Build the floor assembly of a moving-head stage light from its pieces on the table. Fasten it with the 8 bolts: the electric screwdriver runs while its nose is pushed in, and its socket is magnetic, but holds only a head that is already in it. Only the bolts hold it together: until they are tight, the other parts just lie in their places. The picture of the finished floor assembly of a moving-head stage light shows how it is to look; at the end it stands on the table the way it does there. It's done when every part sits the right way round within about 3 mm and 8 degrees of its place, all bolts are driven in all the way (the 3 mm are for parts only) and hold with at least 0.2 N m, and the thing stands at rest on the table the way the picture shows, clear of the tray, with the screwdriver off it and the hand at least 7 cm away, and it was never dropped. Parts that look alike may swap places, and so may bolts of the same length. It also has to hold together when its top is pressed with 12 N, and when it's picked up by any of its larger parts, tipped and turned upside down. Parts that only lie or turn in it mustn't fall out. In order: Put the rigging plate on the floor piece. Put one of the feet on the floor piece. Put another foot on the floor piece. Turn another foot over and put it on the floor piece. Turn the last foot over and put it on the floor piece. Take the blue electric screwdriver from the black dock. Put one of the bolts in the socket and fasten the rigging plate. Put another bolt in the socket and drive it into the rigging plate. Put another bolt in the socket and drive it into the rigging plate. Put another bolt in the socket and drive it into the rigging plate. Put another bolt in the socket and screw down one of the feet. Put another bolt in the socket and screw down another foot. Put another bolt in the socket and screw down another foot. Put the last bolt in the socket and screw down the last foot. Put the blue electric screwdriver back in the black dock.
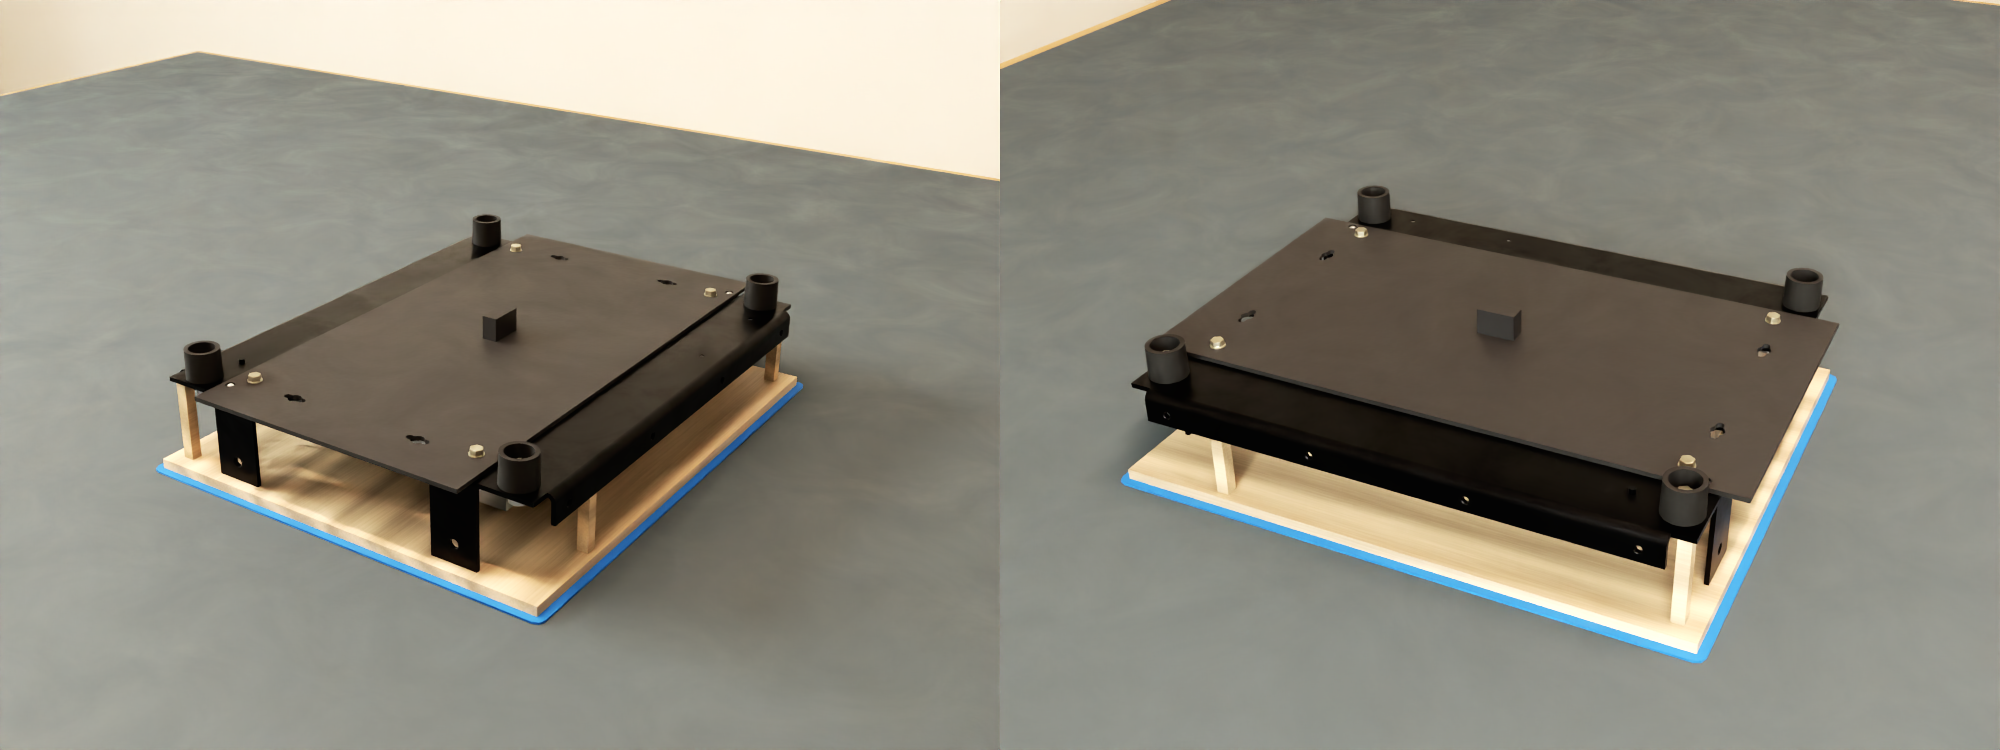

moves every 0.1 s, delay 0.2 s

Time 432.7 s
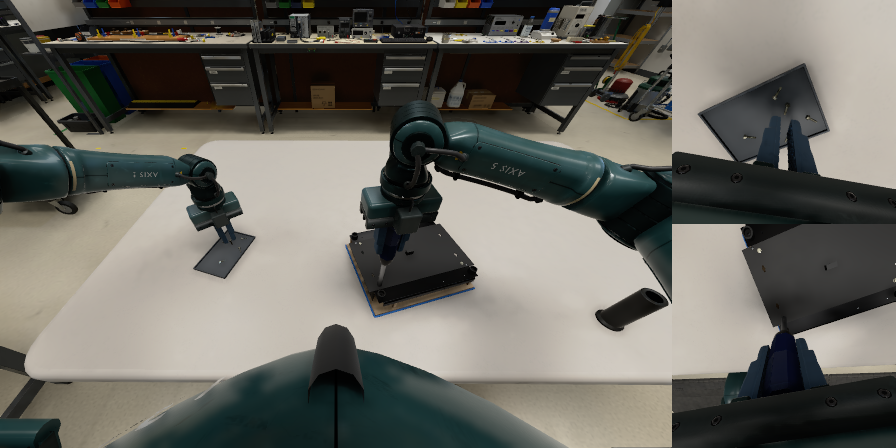C546 R525589318500600501598500518029e596550300 L427628355500600499582500558010e399537295 E500545

hold
hold
hold
R500506499
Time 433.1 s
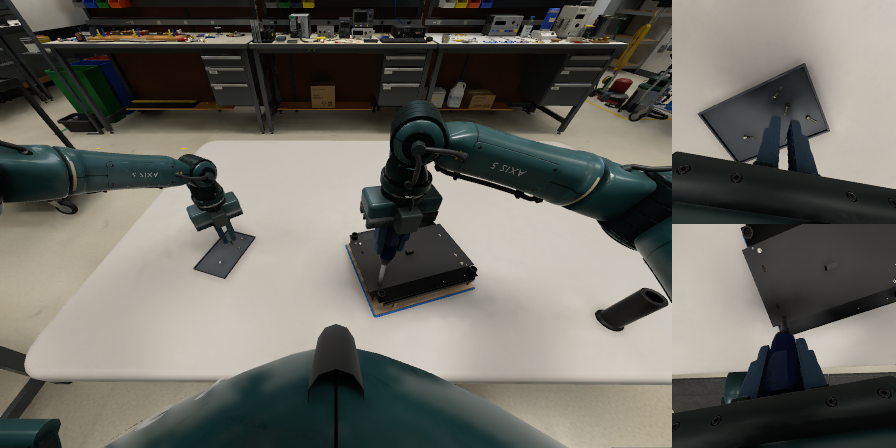C546 R525589318500600501598500518029e596550299 L427628355500600499582500558010e399537295 E500545

hold
hold
hold
hold
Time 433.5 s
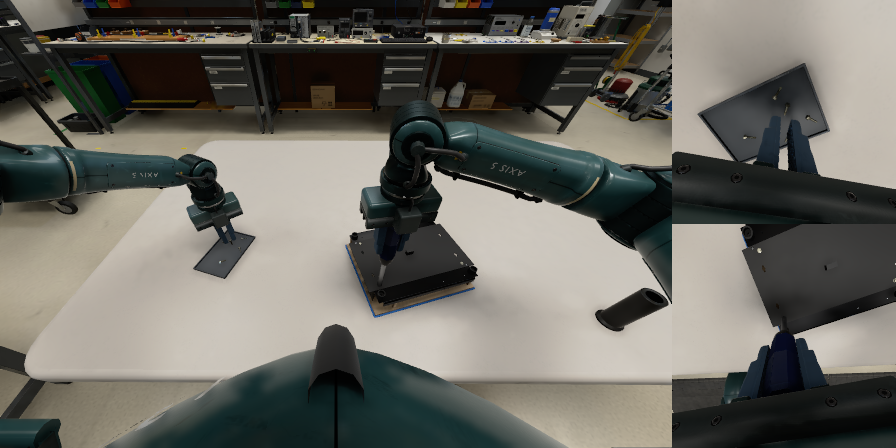C546 R525589318500600501598500517029e596550300 L427628355500600499582500558010e399537295 E500545

hold
hold
hold
hold
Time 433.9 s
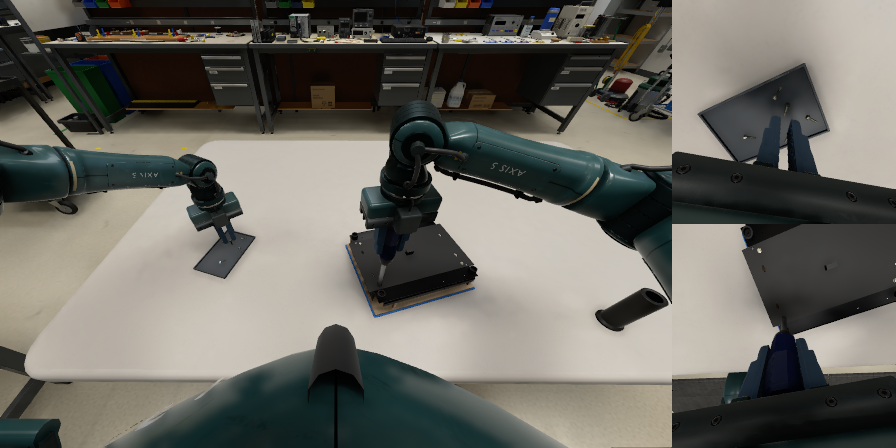C546 R525589318500600501598500517029e596550300 L427628355500600499582500558010e399537295 E500545

hold
hold
hold
hold
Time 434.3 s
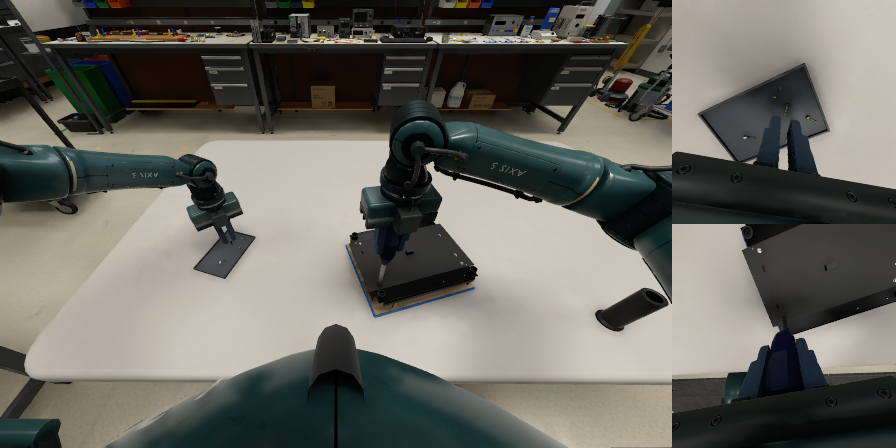C546 R525589318500600501598500517029e596550300 L427628355500600499582500558010e399537295 E500545

hold
hold
hold
hold
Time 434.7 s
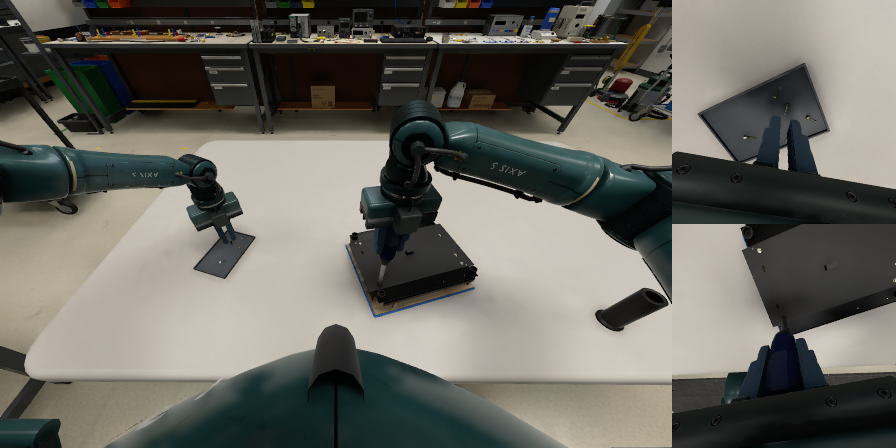C546 R525589318500600501598500517029e596550300 L427628355500600499582500558010e399537295 E500545

hold
hold
hold
hold
